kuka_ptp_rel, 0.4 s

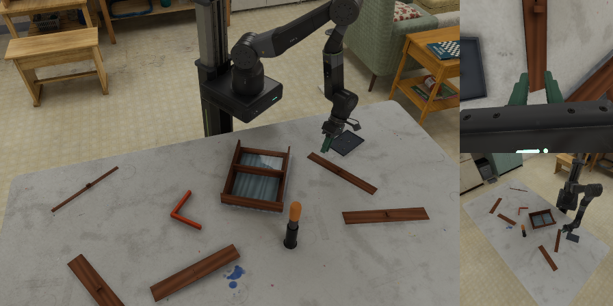R joints -20 63 106 -54 32 68, 485 15 51, 2 -44 -90, 6 -89 44, 24. Torso joints 543. Base. Camera 989 -1043 1172, -50 49 -71, 72 69 -3

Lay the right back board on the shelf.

PTP_REL {A1 2.41, A2 -1.80, A3 -5.56, A4 15.19, A5 2.19, A6 -37.37}
GRIP(32.0)
